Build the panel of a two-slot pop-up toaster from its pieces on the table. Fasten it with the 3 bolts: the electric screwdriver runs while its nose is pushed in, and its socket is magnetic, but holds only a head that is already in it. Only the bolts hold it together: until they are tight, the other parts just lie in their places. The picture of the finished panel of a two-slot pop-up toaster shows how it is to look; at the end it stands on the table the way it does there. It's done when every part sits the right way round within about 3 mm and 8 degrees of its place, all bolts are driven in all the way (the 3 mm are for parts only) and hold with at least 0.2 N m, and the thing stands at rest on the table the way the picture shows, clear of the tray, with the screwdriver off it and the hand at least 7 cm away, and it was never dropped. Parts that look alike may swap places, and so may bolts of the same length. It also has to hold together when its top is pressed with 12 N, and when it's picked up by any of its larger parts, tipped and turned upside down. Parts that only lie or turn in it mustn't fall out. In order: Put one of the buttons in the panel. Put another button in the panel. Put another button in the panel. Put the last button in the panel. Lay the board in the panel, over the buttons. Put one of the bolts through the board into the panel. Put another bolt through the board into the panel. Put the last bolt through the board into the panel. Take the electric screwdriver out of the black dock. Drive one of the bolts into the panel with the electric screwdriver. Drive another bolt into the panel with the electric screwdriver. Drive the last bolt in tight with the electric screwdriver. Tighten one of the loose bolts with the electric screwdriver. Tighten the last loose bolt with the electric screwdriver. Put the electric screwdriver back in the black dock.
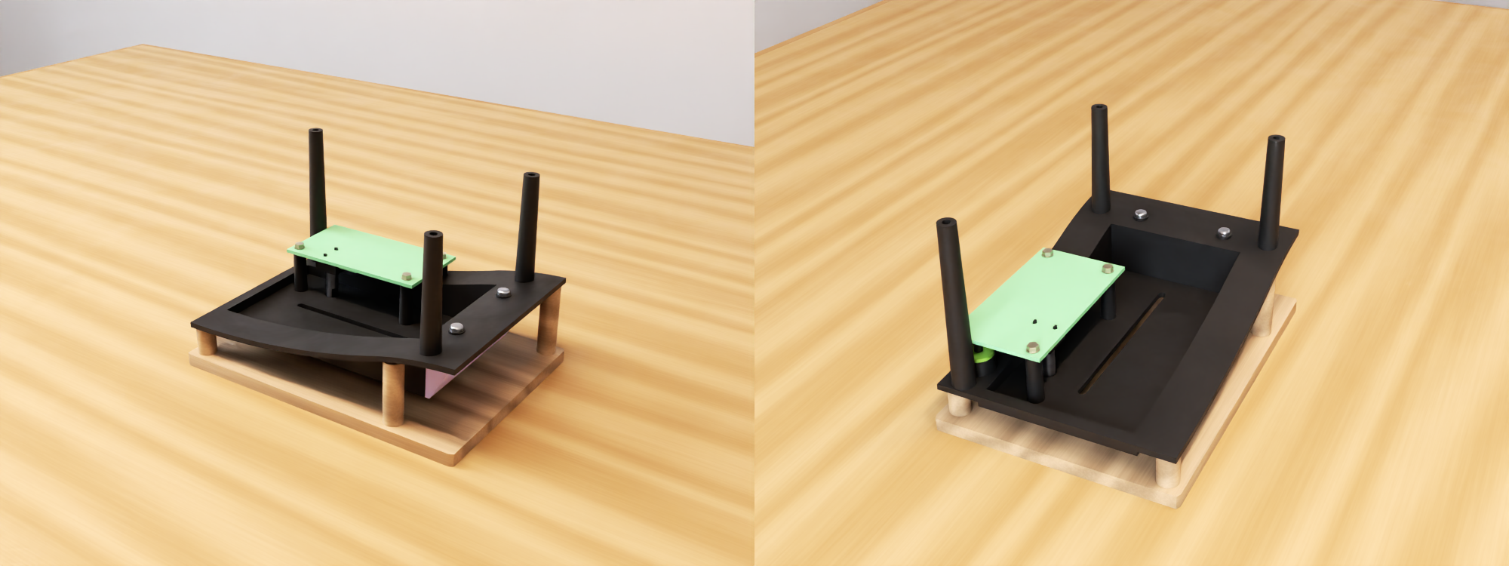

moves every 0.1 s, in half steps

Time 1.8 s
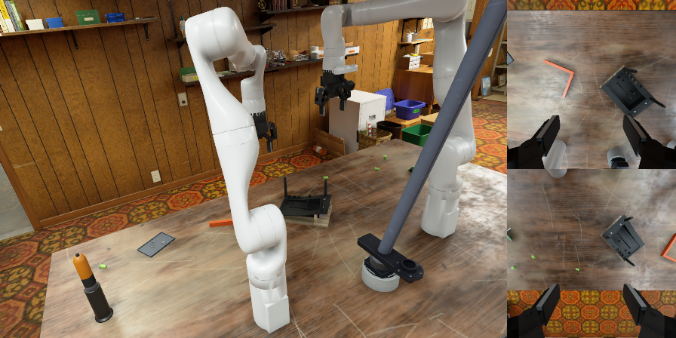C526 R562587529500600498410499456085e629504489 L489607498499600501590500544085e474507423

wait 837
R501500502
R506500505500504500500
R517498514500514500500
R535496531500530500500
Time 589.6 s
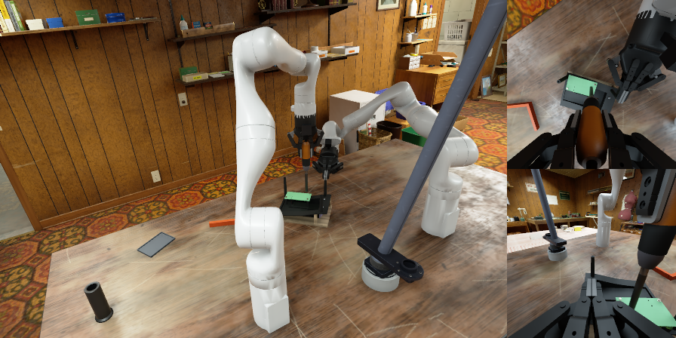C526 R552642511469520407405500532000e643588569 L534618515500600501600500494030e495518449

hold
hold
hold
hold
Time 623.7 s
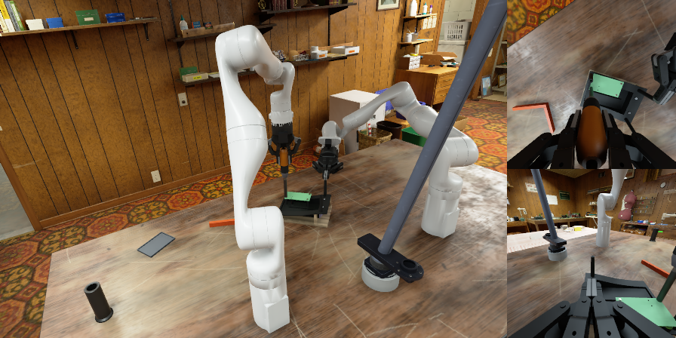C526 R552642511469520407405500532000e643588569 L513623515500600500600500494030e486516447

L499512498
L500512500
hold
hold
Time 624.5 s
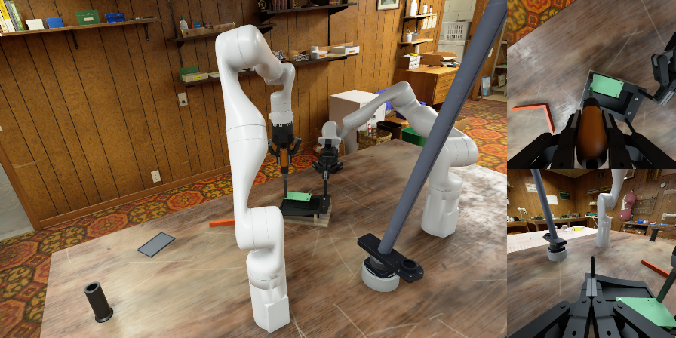C526 R552642511469520407405500532000e643588569 L513624515500600501600500494030e486516447

hold
hold
hold
L499512498
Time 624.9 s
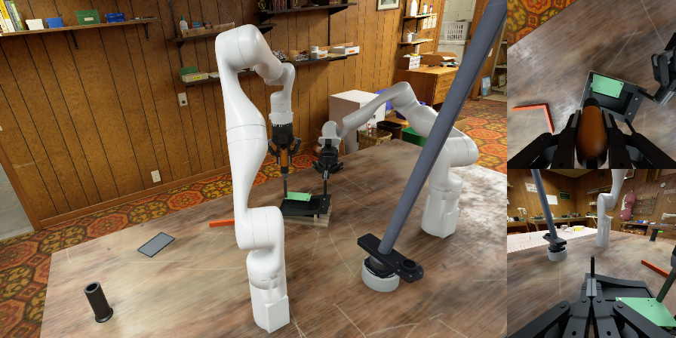C526 R552642511469520407405500532000e643588569 L513623515500600501600500494030e486516446

hold
L499514498
hold
hold
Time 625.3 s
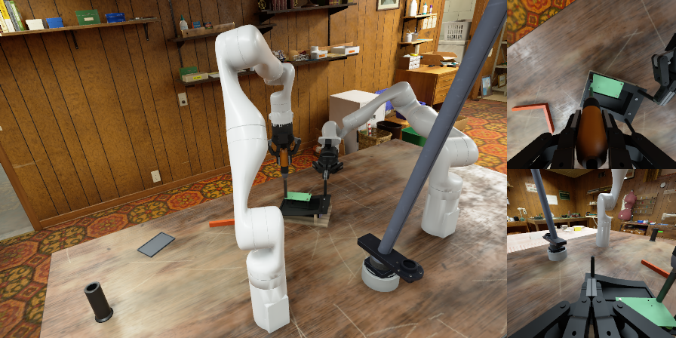C526 R552642511469520407405500532000e643588569 L513624515500600501600500495030e486516447

hold
hold
hold
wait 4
L499508498
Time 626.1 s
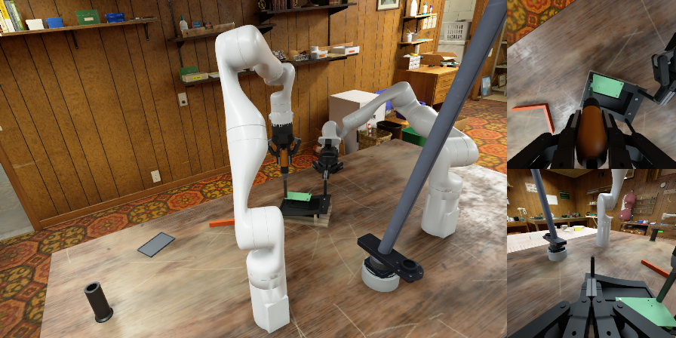C526 R552642511469520407405500532000e643588569 L513624515500600501600500494030e486516447

L499502498
L499494498
L499486498
L499474498
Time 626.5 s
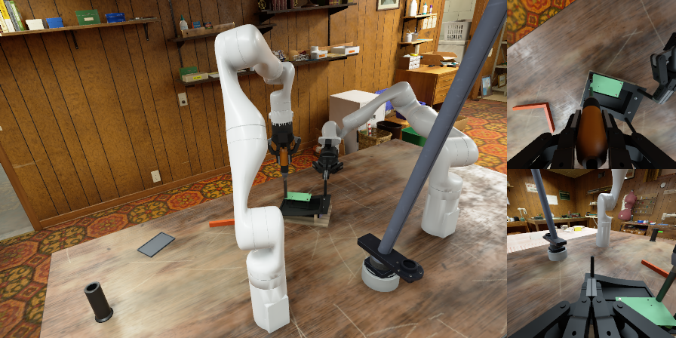C526 R552642511469520407405500532000e643588569 L513623515501600501600499494030e485516446

L500462500
L501462502
L499478498
L500484500
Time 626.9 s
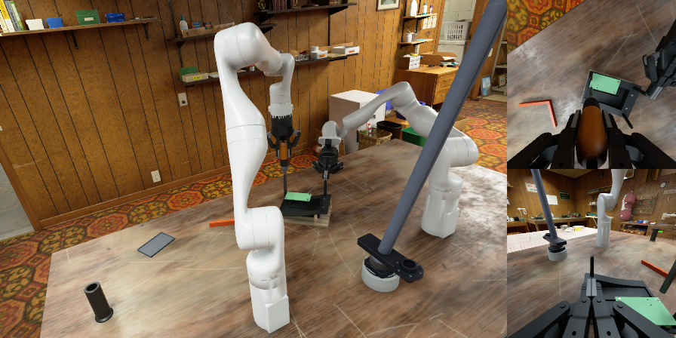C526 R552642511469520407405500532000e643588569 L513616515500600501600500494030e485515444

hold
hold
hold
hold
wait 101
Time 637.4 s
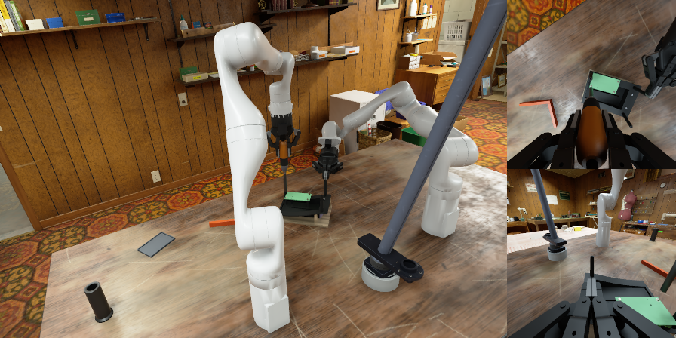C526 R552642511469520407405500532000e643588569 L513615515500600501600500494030e485515444

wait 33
R500510500503500497503
L500494500
R502508499 L500486500
R502500501502502499500 L500464500
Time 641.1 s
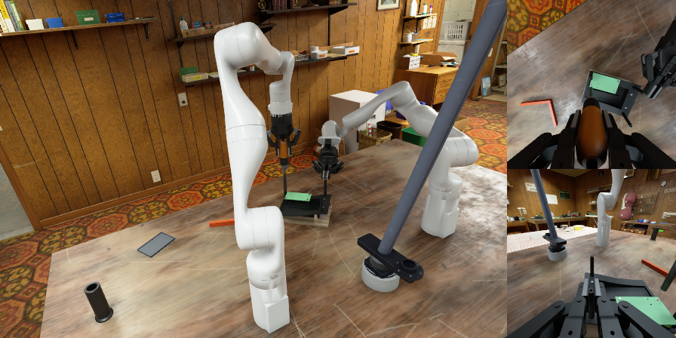C526 R552642511469520407405500532008e643587569 L513614515500600501600500494030e485515444

R503488503 L495442497500498500500
R507476515 L481432485500490500500
R509466529 L462436472500480500500
R518468545504500499500 L446446458500474500500
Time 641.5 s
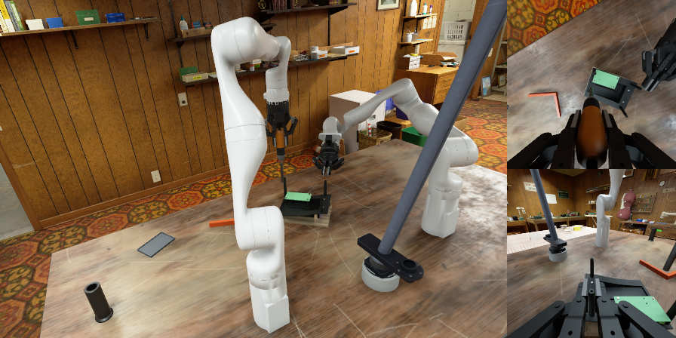C526 R553638514468521408405500533008e645584568 L509602512500600501600500501030e484511437

R524468553508498498500 L431456446500470500500
R538472555515498495500 L423466438500466500500
R550476550525500492532 L422472436500466500500
R562476540530500489500 L422480434498466501500
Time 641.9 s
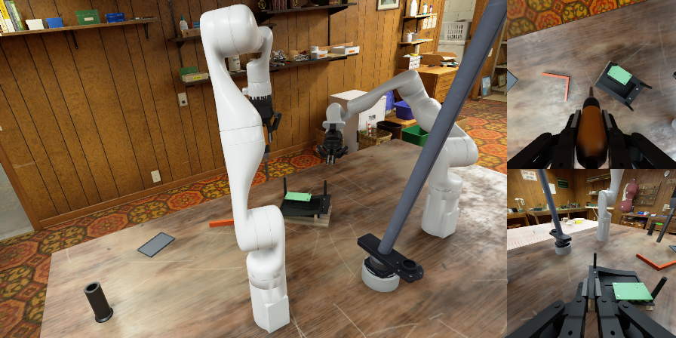C526 R561632525469532411405500533008e649574565 L494594499500600502597500525030e482505421

R567476528532500488500 L420484434498466501500
R570474518534500488500 L420484434498466501500
R573470513534500488500 L419484433498466501500
R571464508534498488500 L419486433500466500500
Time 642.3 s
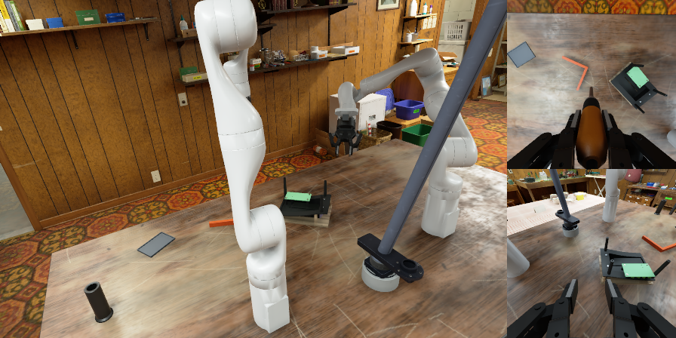C526 R575627530473555421406500533040e658553554 L476591485499600501588500548030e482502407

R567458507533498490500 L420488434500468500500
R555452502531498491500 L420490434498468501500
R542450502528500489500 L420492434498466501500
R525460501520500492500 L422492436500466500500
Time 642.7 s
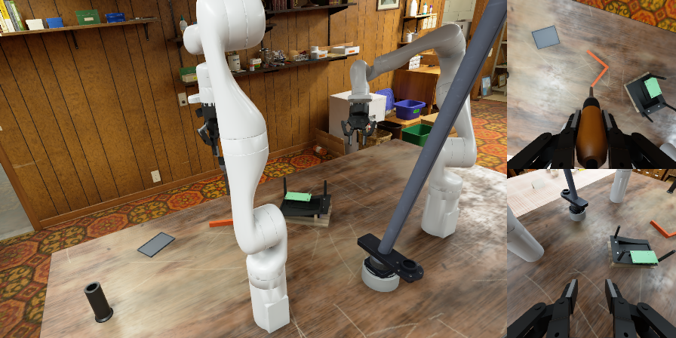C526 R588616531478575438406499533040e664530534 L457589469500600501571500570030e486501395

R513476500511498495500 L422492434500466500500
R504490499504498499500 L420492434498466501500
R500496500502500499500 L420494434498466501500
L420496434499466502500
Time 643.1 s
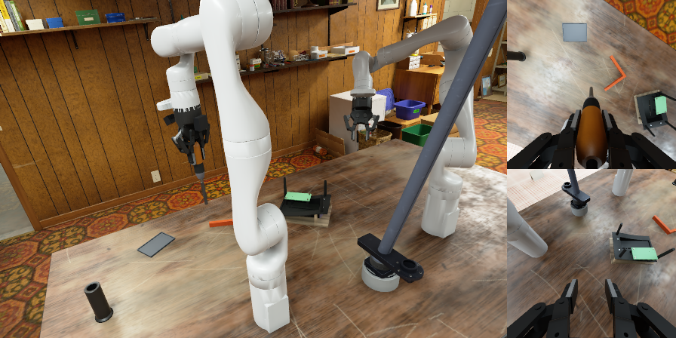C526 R589614531479578440405500532040e664529532 L440588455500600500551500586030e487501393

L420496434501466502500
L420496434500466500500
L420498434500466500500
L419502433498468501500
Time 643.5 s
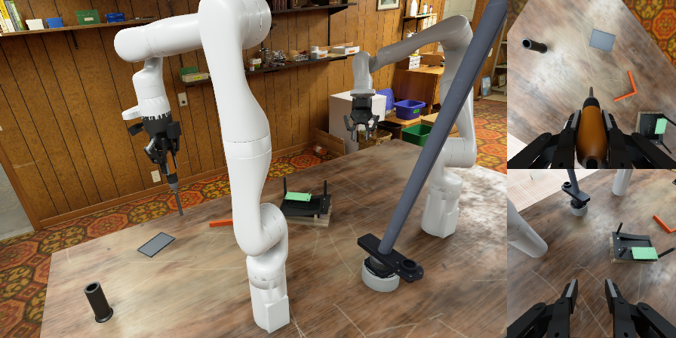C526 R589614531479577440405500532040e664529532 L425588443500600501531499595030e486501393

L419502433499468502500
L417502433500466500500
L417504433500466500500
L417504433499466502500
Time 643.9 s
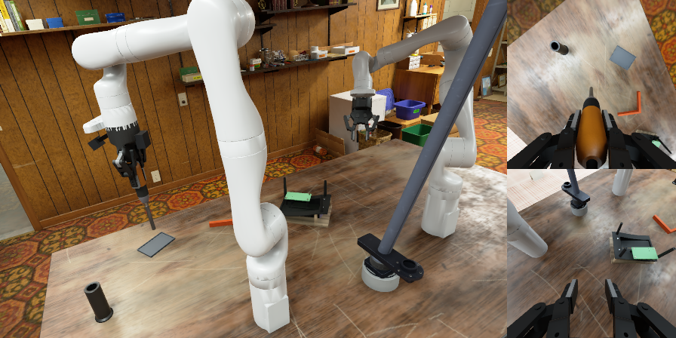C526 R589614531479577440405500532040e664529532 L408589429500600500508500600030e479501397

L419506433499466502500
L419508433501466502500
L422512434500466500500
L422516436500468500500e439516525
